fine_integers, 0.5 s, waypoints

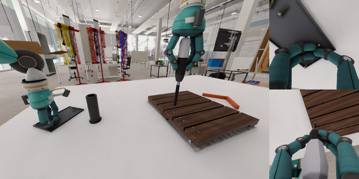R 490 -182 223, 3 1 -100, 0 -100 -1, 19, tips 0 -18 144, 12 17 146, -12 18 146. L 503 293 2, 0 0 -100, -90 -44 0, 0, tips 0 7 129, 12 -5 130, -12 -5 130. Base. Head -4 20. Camera 196 -7 250, 94 -7 -34, -8 -100 0
48978,-18215,22281,-31341,15,-411,1850,0,-1778,14402,1151,1726,14580,-1151,1839,14573,50304,29297,168,26690,-16548,17,0,0,723,12850,1152,-467,13000,-1151,-533,12996,0,0,0,-756,3485

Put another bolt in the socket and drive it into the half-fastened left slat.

48976,-18203,22351,-31344,16,-409,370,0,936,12996,1152,-509,13579,-1151,-386,13650,50187,29321,1845,26681,-16544,-10,23,0,-101,12396,1151,255,12623,-1152,113,12612,-1,1,0,-739,3485
